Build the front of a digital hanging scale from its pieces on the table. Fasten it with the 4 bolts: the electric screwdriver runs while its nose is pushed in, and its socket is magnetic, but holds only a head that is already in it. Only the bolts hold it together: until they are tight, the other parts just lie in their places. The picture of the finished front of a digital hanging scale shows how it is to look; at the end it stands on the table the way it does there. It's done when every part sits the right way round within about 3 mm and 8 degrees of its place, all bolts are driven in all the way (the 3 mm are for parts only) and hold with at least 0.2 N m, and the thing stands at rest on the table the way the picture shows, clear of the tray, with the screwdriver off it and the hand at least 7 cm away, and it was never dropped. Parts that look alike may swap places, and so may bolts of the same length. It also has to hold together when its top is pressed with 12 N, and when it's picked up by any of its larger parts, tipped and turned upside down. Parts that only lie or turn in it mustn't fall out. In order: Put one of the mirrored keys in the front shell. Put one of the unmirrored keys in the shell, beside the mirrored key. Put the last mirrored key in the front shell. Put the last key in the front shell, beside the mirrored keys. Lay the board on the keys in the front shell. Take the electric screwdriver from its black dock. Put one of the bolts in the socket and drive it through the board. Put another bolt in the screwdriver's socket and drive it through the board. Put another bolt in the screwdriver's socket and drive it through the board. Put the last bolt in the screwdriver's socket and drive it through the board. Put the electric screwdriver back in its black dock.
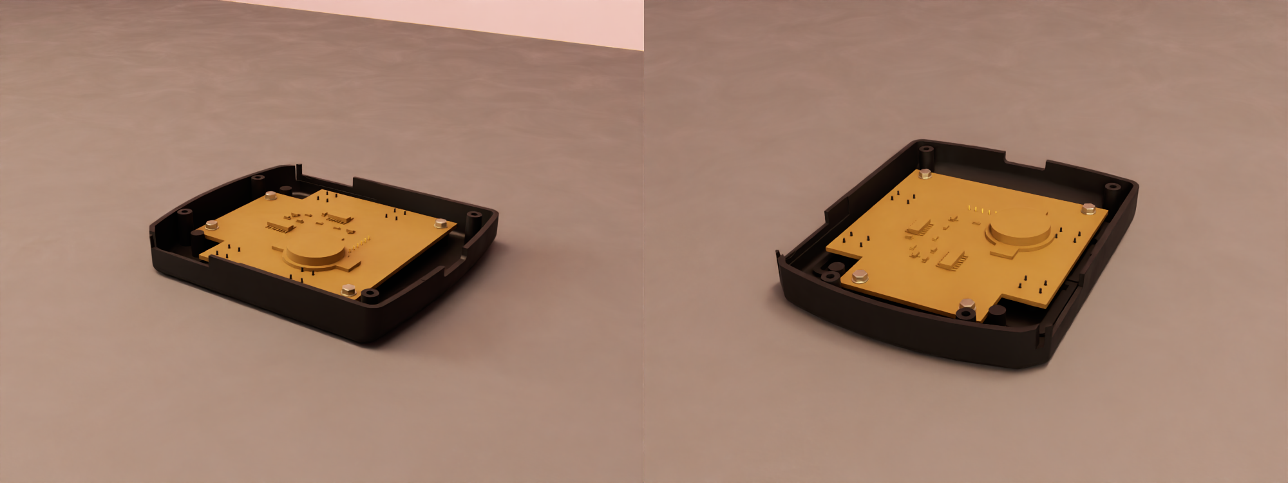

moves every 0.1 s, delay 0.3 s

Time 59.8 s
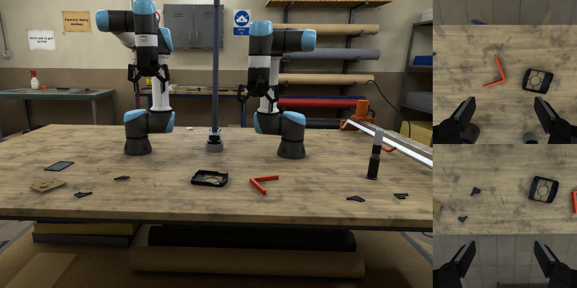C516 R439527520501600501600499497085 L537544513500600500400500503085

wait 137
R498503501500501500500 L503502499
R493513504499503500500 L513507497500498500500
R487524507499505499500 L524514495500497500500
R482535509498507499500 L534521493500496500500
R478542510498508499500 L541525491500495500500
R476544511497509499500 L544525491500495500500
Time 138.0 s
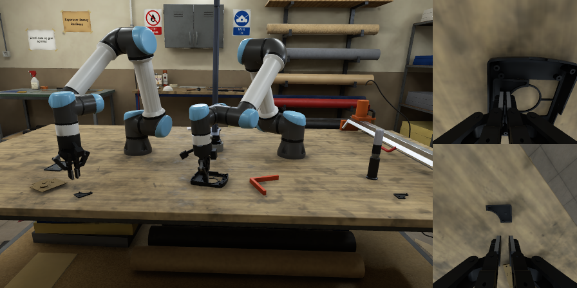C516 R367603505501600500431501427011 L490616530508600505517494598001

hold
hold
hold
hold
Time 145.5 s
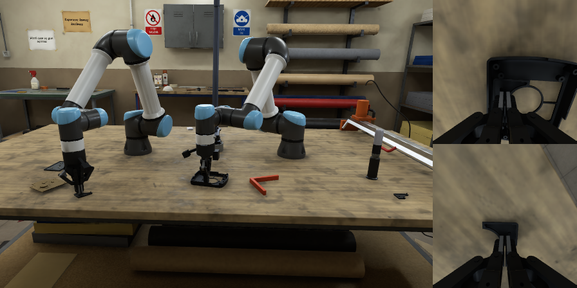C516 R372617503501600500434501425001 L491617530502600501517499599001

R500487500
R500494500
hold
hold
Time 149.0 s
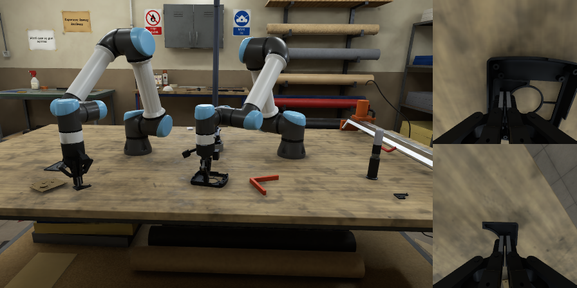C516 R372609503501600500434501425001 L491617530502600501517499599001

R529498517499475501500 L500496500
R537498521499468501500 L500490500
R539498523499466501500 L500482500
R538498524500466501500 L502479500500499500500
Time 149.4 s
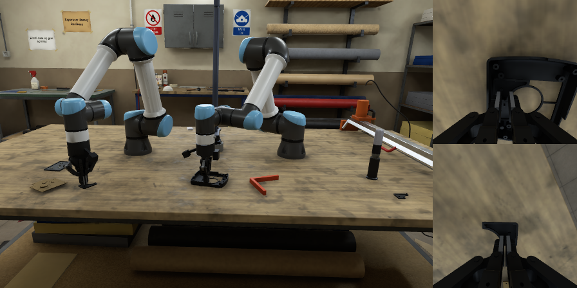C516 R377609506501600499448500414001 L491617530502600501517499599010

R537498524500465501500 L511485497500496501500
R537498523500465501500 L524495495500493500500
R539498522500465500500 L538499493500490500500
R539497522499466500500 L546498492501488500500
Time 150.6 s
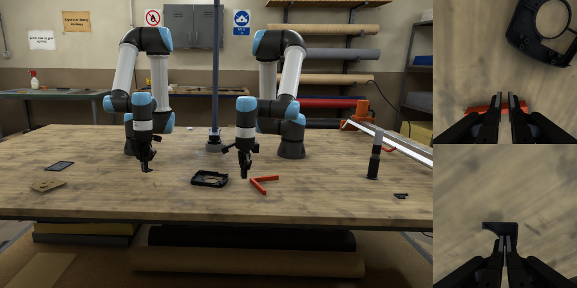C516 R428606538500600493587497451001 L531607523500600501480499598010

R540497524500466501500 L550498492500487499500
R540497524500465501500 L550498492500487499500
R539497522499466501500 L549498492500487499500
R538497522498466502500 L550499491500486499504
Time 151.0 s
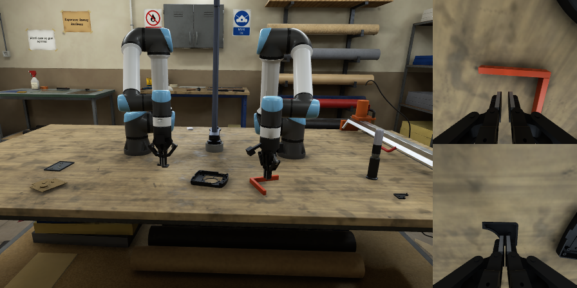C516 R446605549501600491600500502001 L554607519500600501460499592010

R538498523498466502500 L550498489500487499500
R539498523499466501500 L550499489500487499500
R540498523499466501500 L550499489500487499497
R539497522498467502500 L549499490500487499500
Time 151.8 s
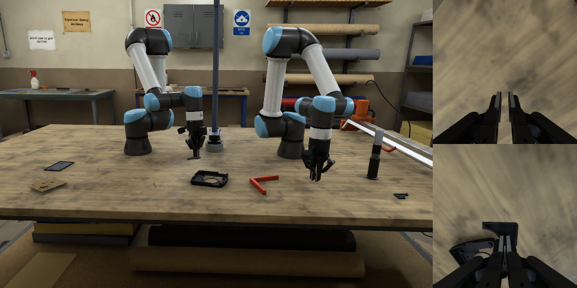C516 R480602570505599488547508588001 L599605512500600501427499568011

R507500503500494499500 L549498490500487499500
L551498491500487500500
L551498491500487500500
L550498491500487499500
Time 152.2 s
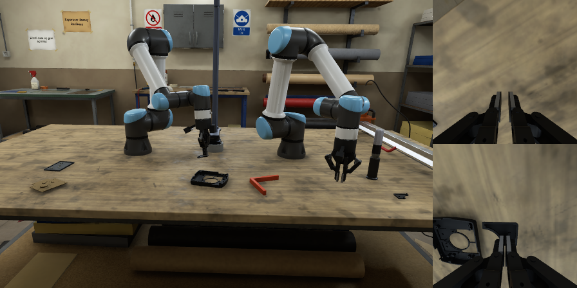C516 R488602575507599488523510597001 L621604508500600500414499551011

L551499490500486499500
L550500491500487499500
L551500492500487499500
L550498492499487499500
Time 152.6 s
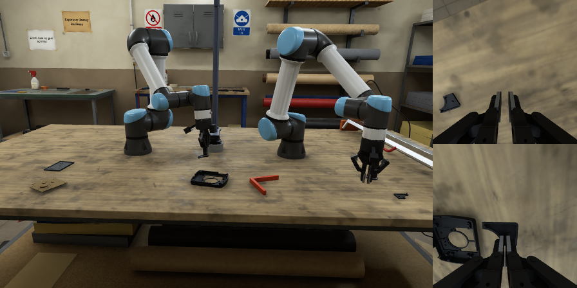C516 R488602575508599488523510597001 L644603505499600501406499533011

L546498492499488500500
L539499492500490500500
L529499494500492499500
L518499497500495499500
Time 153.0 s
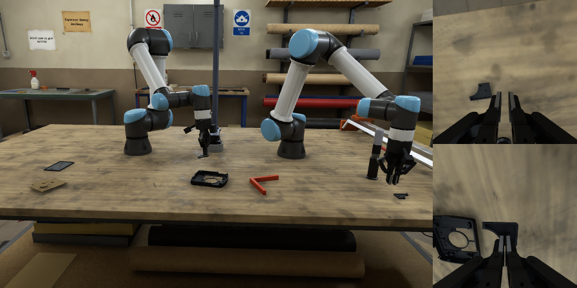C516 R488602575508599488523510597001 L666603502499600500401499513011

L508499499
hold
L501500500
hold
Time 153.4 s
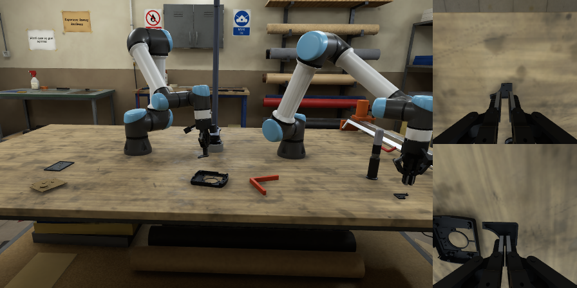C516 R488602575508599488523510597001 L677603500499600500400499503011

L500500500
hold
hold
L500500500500499500500
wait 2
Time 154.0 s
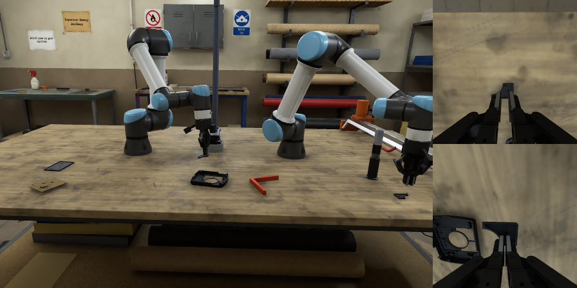C516 R488602575508599488523510597001 L677603500500600500400500503011

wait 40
R501501495
R503503485
R505504475
R508505467500500501500
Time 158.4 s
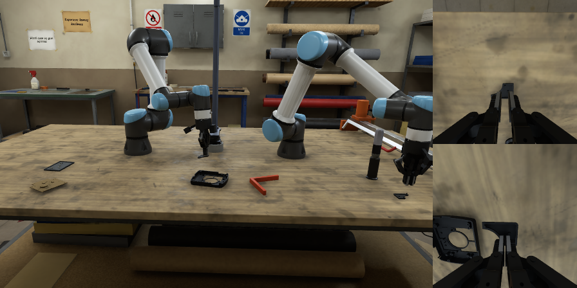C516 R488602575508599488523510597001 L677603500500600500400500503011

R509506463
R509507464499500500500
R509507467
R507507471
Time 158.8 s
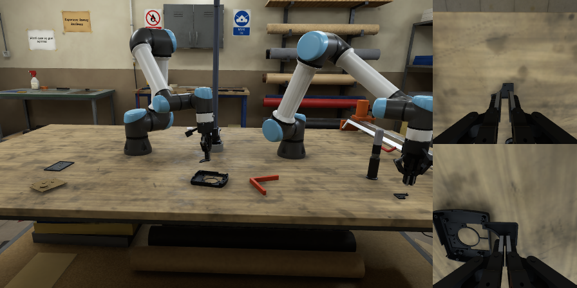C516 R491604563506599489523510597001 L677603500500600500400500503011

R505509479
R502511488499500500500
R500513494
R499513499
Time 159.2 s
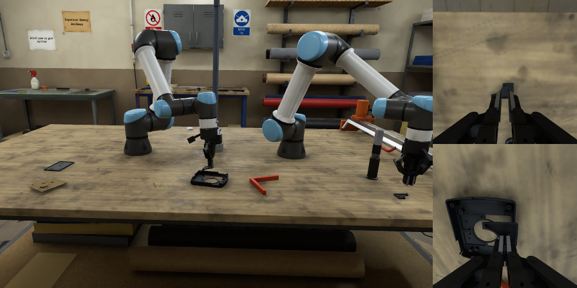C516 R495607549507599488523510597001 L677603500500600500400500503011

R499511500
R500507500
R500504500
R500503500
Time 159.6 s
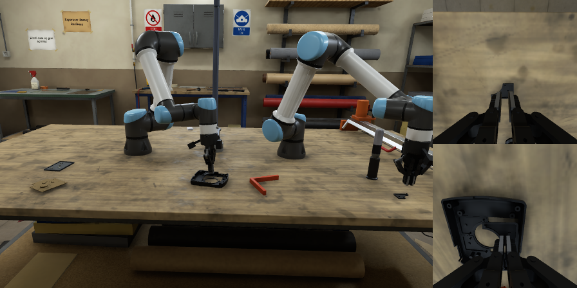C516 R495613547506599488523511597001 L677603500500600500400500503011

hold
R500502500
hold
R500502501
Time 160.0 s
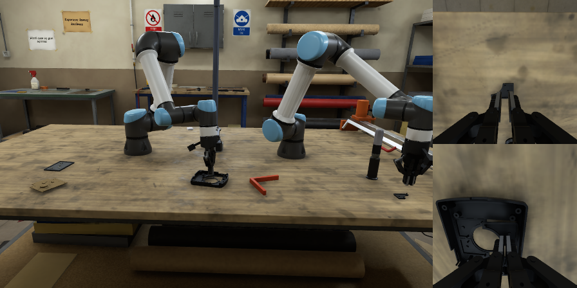C516 R495615547507599487523511597001 L677603500500600500400500503011

hold
R499500501
R499500501
R499500501
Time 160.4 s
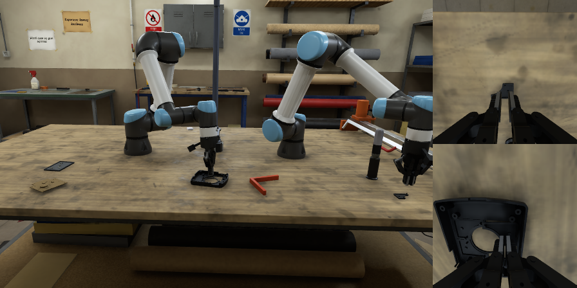C516 R495616547507599487523511597001 L677603500500600500400500503011

R499500501501500501500
R500501500504500502500
R500501500505500503500
R500501500505500503500
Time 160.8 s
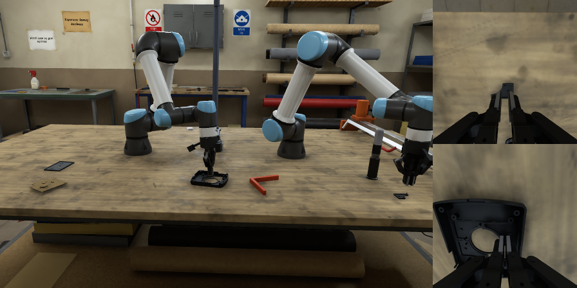C516 R494616547506599488523511597001 L677603500500600500400500503011

R500502500506500503500
R501502499506500503500
R500501499504500502500
R500500500
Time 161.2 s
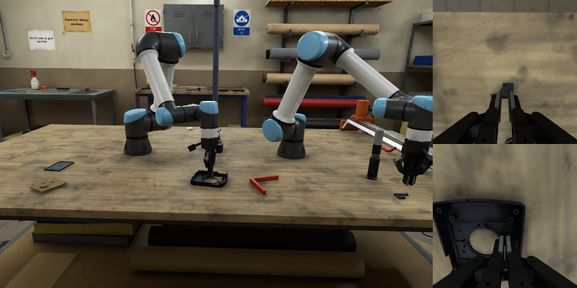C516 R494616547502600495522505597001 L677603500500600500400500503011

hold
hold
hold
hold
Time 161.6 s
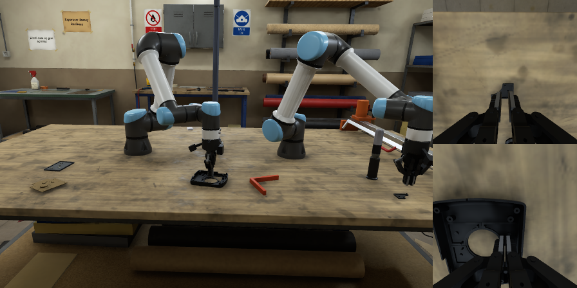C516 R494616547500600499522501597001 L677603500500600500400500503011

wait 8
L500502500
L500510503
L499519507500499500500
L500522508
L500520507500499500500
L500517505500499500500
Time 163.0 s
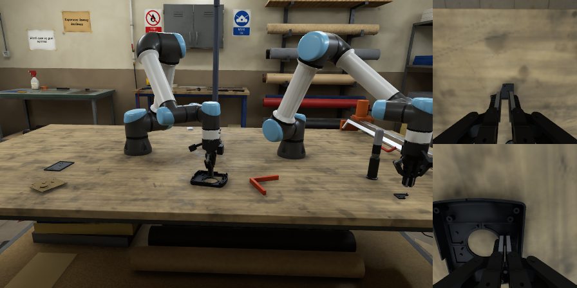C516 R494616547500600499522501597001 L677606501500600500400500502011

L500514502
L500509500
L500506500
L500503500
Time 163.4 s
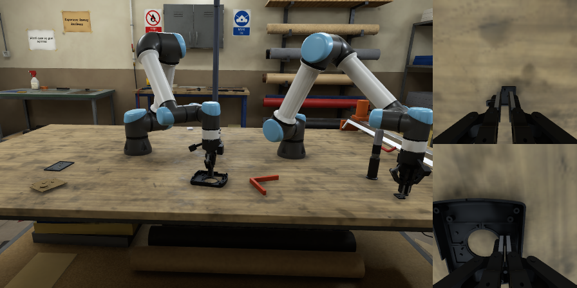C516 R494616547500600499522501597001 L677614503500600500400500501011

L500502500
L500501500
hold
L500500500500500500497
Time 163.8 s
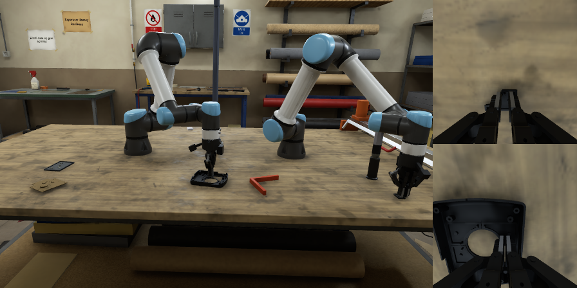C516 R494616547500600499522501597001 L677616503500600500400500501011

hold
hold
hold
L500500500500500500494
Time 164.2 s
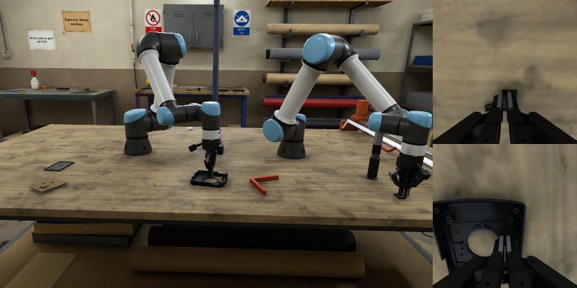C516 R494616547500600499522501597001 L677617503500600500400500501006

hold
hold
hold
L500495500
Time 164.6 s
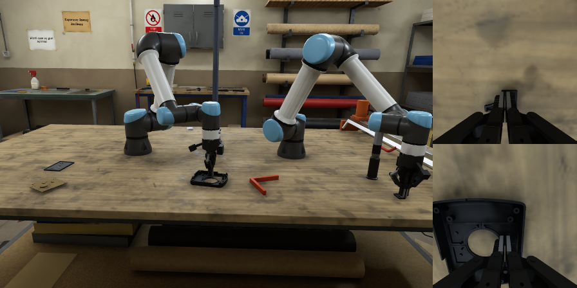C516 R494616547500600499522501597001 L677617503500600500400500501001

L499486500
L500481500
L500483501
L500489500
hold
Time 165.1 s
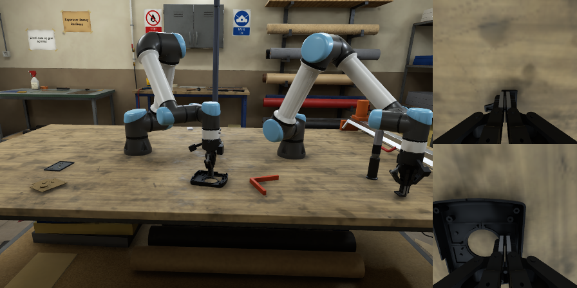C516 R494616547500600499522501597001 L677613503500600500400500501001

hold
hold
hold
hold
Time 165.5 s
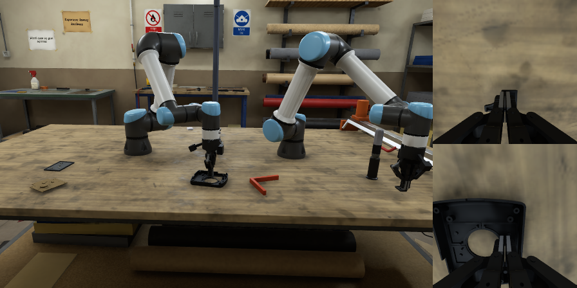C516 R494616547500600499522501597001 L677609503500600500400500501001

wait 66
R500500500500500500514
R500500500500500500504 L495498503500502500500
L485495508499505500500
R500498499 L473492512499509499500
R500494500 L463491516499513500500
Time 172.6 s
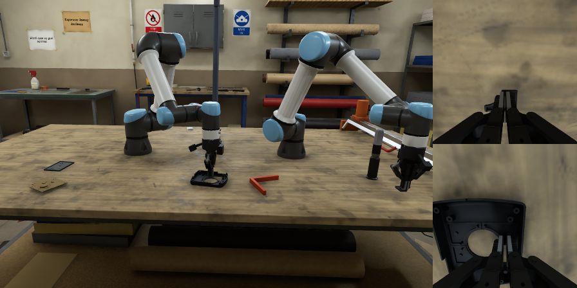C516 R494616547500600499522501597019 L677609503500600500400500501001

R500486500 L458490519499514500500
R500479500 L455490519499514500500
R493483498501503500500 L455490519500515500500
R482491496500506500500 L454490520500515500500
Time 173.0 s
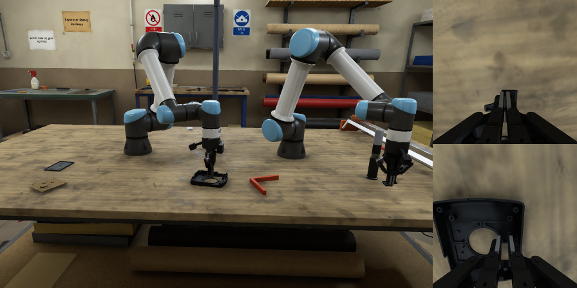C516 R494614547500600499522501597010 L664605509500600498401501517001

R468497495500510500500 L455492520499515501500
R456496493500513500500 L456493519499515501500
R450496492501515500500 L455493519499515501500
R450497492501516500500 L454493518499515500500
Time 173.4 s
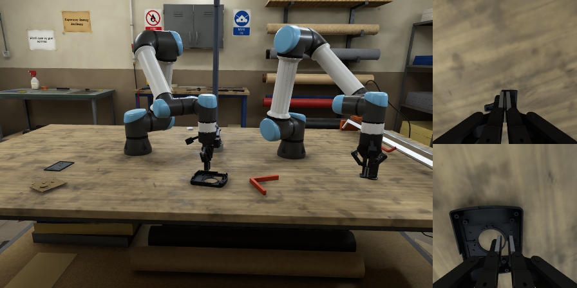C516 R489608546500600499528501596010 L643601517501600497408502538001

R449498491500516501500 L453494519499515500500
R449499491500516501500 L454494520499515501500
R449499492500516501500 L454494521499515501500
R449499492500515501500 L454494521499515501500
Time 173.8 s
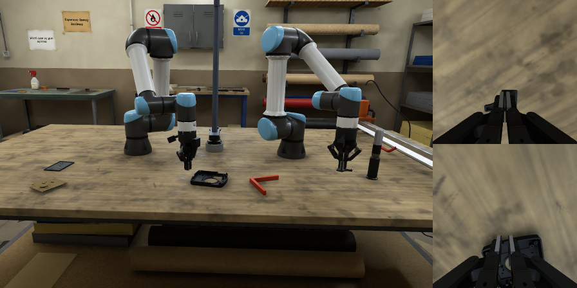C516 R468607542501600500550500587010 L623598525500600494419503559001

R449498491500515501500 L455496521499515501500
R449498492500516501504 L456498520499515501500
R449498493500516501500 L455499519499515501500
R449498493500516501505 L454498518499515501500
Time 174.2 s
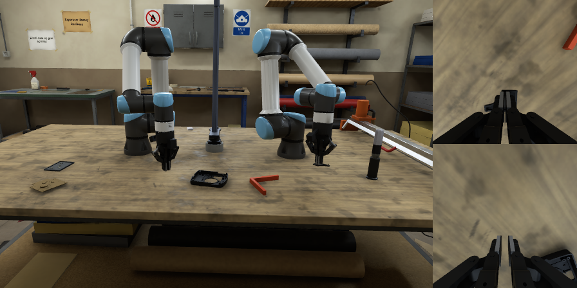C516 R445606538501600500569500573010 L603596534498600492435505576001

R449497493500516501500 L454499518499515501500
R449497494500515501500 L454499519499515501500
R449498494500515501500 L454500520499515501500
R449499494500516501500 L456502519499515501500
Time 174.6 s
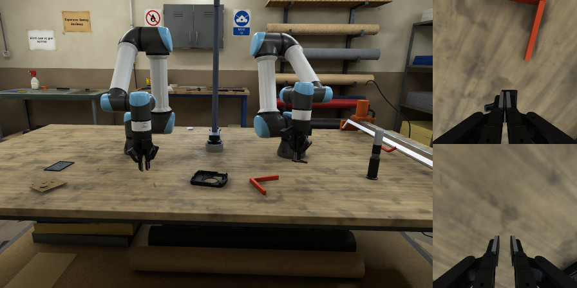C516 R423605534501600499584500554018 L582595542496600491454506588001

R449499494500516501500 L457504519499515502500
R450498493500516500504 L455504519499515502500
R451497493500516500500 L454505519499515501500
R450497493500515501496 L455506519499515501500
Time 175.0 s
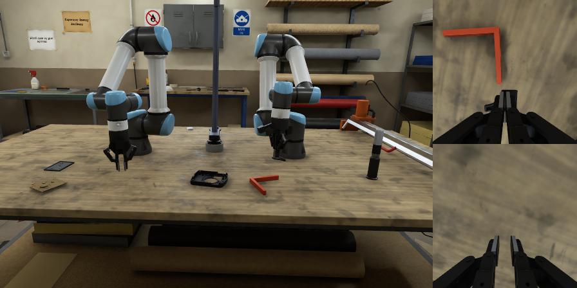C516 R404605531501600499594500535018 L565595550494599491473508596001

R449497492500515501500 L455507519499515502500
R450498492500516501500 L456507520499515502500
R450498492500516501500 L458507518499514502500
R451497492500515501500 L464507515499512502500
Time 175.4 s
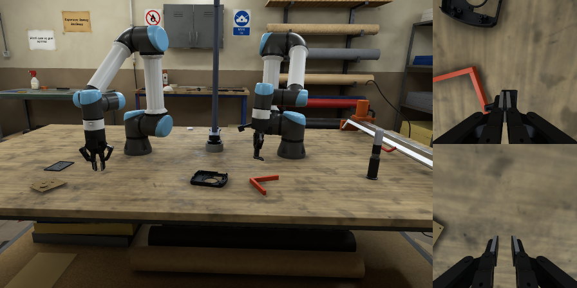C516 R379603527501600499600499509019 L542598559491599491498509600001

R450498491500516501500 L471506511499509502500
R450498491500516500500 L479504507499506502500
R450498491500515500500 L488502503500504501500
R452498492500515501500
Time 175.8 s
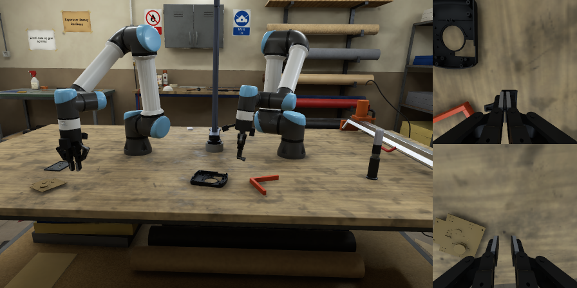C516 R357602523501600499599499485019 L525601567488599491518511598001

R455499493500514501500
R460498493500513501500
R468497494500510501500
R477498496500507500500
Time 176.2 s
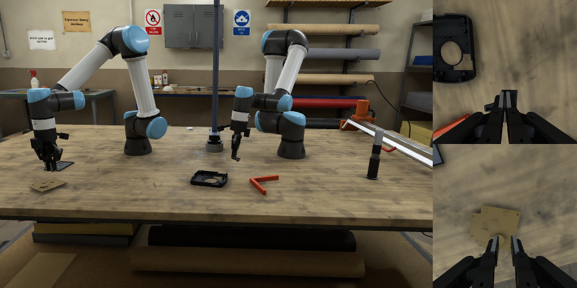C516 R335601519501600500592499462019 L521602568487599491523512597001

R487499498499504500500
R495500500
R499499500500500501500 L499500500
hold
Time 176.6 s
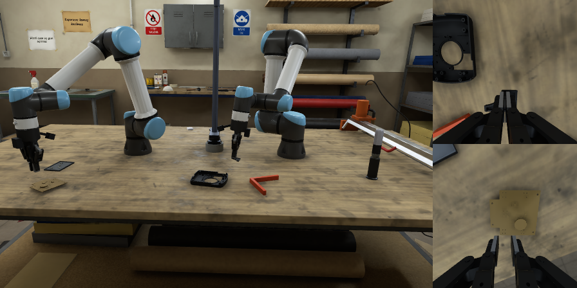C516 R323601517501600500586499449019 L521602568487599491522512597001

L500500500
hold
R500500500
hold
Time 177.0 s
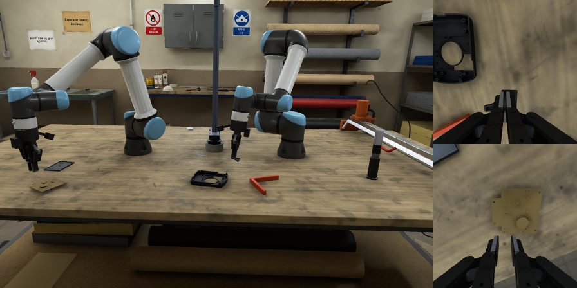C516 R322600517500600500586499449019 L520602568487599491522512597001

hold
hold
hold
hold
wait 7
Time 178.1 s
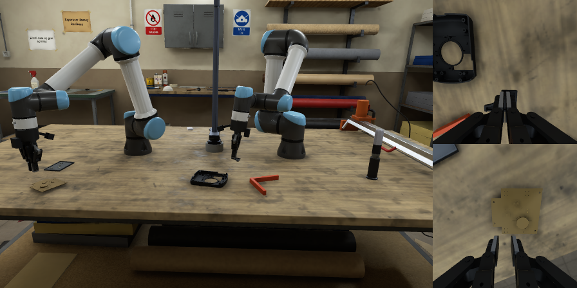C516 R322600517500600499586500449019 L521602568487599491522512597001

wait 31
L498500498
L491502491
L484504484
L478506478500499500500
L475506474
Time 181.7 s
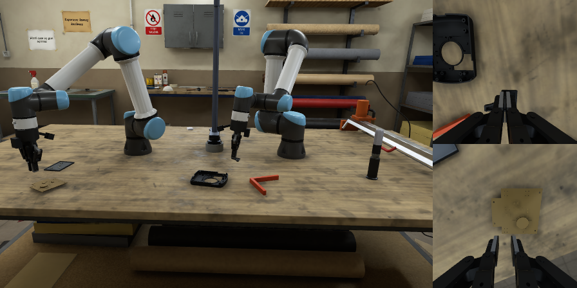C516 R322600517500600499586500449019 L520602567487599491522512597001

L473507473
L473507474500500501500
L476507477
L482508482
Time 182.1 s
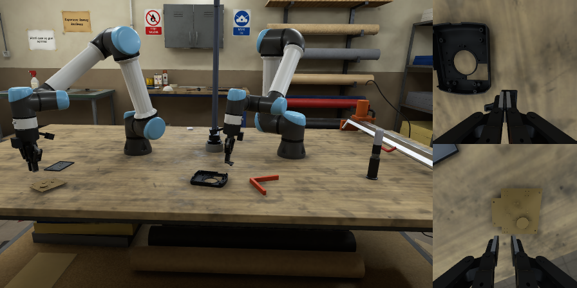C516 R322600517500600500586500449019 L511604558488599492521511597001

L488511488499499501500
L494513494
L498513498
L500511500500500500500
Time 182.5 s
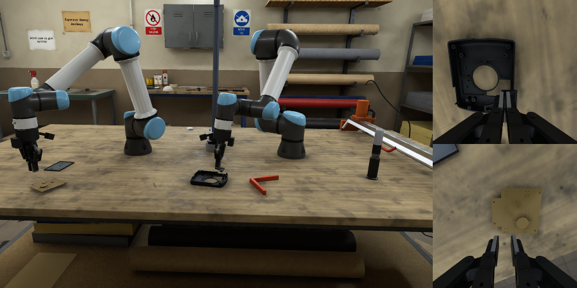C516 R322600517500600499586500449019 L501608548488599492521511597001

L500508500
L500505499
L500503499
L500503500
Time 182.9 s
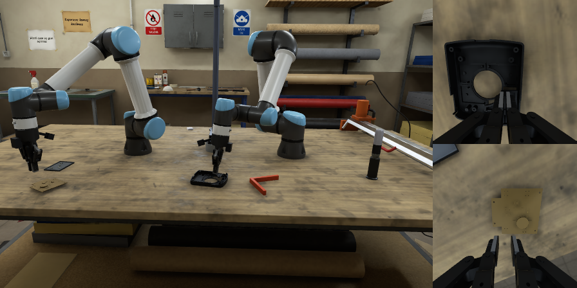C516 R322600517500600499586500449019 L500613546487599491521511597001

hold
L500502500
L500502500
L501502500
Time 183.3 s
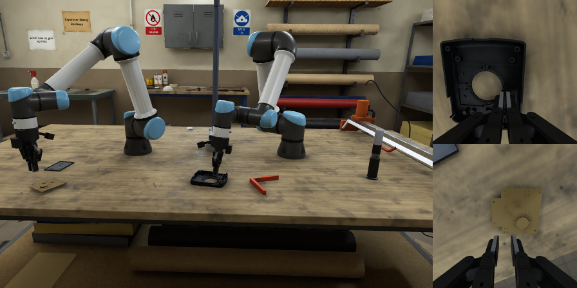C516 R322600517500600499586500449019 L500615546487599491521511597001

hold
L502501501
hold
L501500501
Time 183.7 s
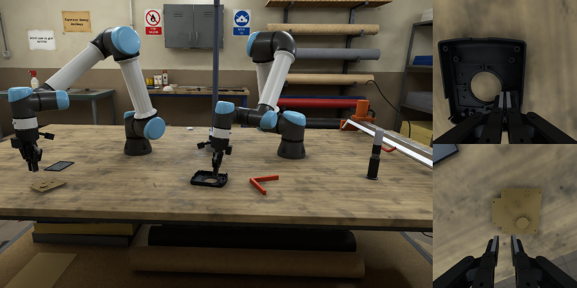C516 R322600517500600499586500449019 L500616546487599491521511597001

L501500501502500497500
L500501500503500495500
L500502500503500495500
L500501499503500495500
